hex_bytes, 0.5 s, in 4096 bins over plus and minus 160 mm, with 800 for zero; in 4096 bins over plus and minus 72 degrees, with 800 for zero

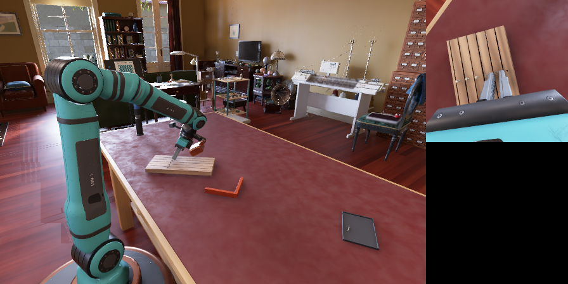R -190 536 1113, -48 88 6, 11 0 99, 11. Base. Camera 578, 0 38 92, 100 0 0

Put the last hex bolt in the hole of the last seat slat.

78B77F6BA7CC7E4869DAA800800800
